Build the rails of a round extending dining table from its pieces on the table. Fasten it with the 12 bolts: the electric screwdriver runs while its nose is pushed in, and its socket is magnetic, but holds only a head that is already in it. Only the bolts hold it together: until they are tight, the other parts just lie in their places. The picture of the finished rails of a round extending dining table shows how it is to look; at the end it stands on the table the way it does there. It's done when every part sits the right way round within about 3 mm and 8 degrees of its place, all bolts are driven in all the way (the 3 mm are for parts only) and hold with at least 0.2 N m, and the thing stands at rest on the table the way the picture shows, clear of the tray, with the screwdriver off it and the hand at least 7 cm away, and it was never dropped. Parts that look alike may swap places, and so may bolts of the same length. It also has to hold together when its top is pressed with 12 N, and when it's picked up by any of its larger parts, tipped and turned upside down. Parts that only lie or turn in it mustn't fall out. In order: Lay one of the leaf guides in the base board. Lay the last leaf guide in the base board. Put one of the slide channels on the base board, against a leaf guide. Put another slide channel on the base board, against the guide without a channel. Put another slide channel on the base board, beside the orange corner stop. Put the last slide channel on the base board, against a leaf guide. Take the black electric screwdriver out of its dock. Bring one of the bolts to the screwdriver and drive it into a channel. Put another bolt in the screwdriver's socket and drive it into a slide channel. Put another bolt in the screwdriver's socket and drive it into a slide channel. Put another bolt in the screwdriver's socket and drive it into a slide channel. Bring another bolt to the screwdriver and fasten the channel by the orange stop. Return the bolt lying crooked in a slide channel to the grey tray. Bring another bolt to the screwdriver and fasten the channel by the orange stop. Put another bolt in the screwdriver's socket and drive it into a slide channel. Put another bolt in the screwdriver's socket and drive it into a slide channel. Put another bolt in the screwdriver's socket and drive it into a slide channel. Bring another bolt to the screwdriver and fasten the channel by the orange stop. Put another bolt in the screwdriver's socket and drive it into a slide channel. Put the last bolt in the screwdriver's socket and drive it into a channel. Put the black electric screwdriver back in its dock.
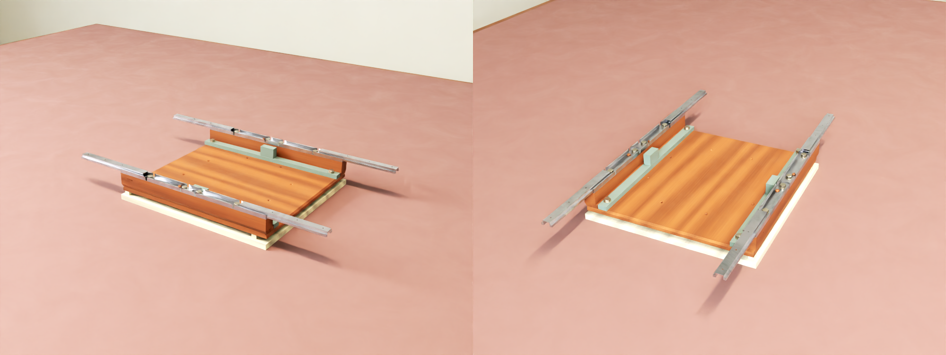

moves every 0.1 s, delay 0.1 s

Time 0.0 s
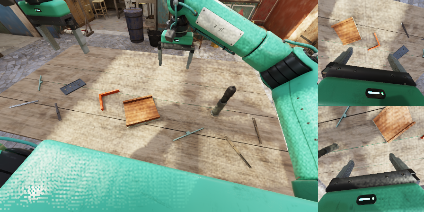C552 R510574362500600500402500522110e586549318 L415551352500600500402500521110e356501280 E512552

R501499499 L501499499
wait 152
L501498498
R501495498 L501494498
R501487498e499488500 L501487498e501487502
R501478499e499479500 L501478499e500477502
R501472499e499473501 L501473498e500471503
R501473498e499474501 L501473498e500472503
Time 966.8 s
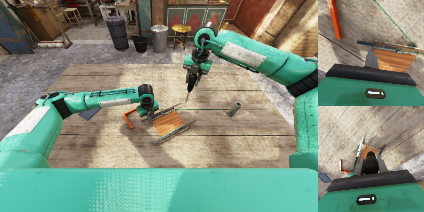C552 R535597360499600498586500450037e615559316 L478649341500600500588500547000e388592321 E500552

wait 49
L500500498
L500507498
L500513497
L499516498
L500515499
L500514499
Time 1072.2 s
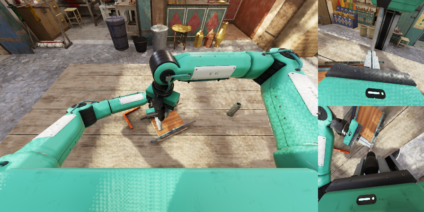C552 R496600317499600499586500449037e587555330 L496640317525518405403500475001e406608320 E500552

L500499499500500500510
hold
hold
hold
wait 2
L497498507
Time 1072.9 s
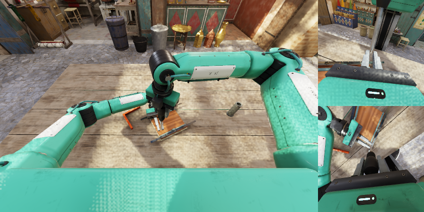C552 R496600317500600499586499449037e587554330 L496640317525518405403500475011e406608320 E500552

L495497516501500500503
L504501518509500502500
R500499499 L518507514519500505492e515480515
R500506499 L530512506526500507500
R501515499500500501500 L535516500530500508491
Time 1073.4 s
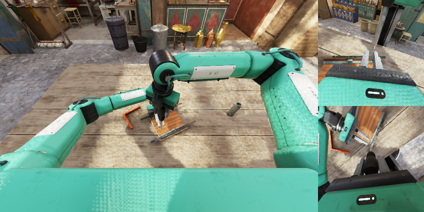C552 R496600317500600499586499449037e587554330 L499641323524531408403500475009e410604323 E500552

R500525499 L534519498529500508500
R500531500 L529518500525500506500
R499529499 L518518500516500504500
R500522499 L507518500
R500513499 L501516499
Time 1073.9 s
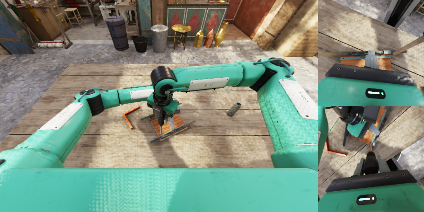C552 R496614317499600498586500449037e588563330 L514651324517570430403500476000e418596329 E500552

R500505499 L499511498e502503499
R500501499 L499505498
hold
hold
hold
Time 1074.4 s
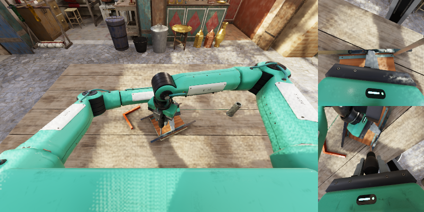C552 R496618318499600499586500449037e588565330 L514654324518570431403500475000e420597329 E500552

hold
hold
hold
hold
hold
hold
hold
L499505498
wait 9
